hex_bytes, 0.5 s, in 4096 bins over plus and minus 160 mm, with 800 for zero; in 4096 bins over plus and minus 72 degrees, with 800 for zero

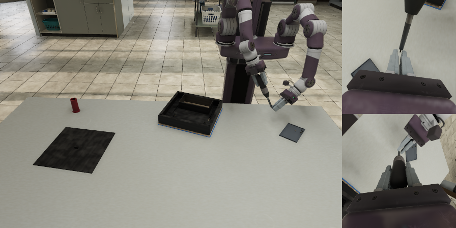R 507 635 1234, 47 86 -19, 70 -50 -52, 35. L 604 779 1200, -70 69 -17, -2 22 98, 10. Base. Camera 877, 0 56 83, 100 0 0

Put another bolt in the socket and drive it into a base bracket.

77476A6FB83C7DA7E0BC26417727827916B5640DD8800800800
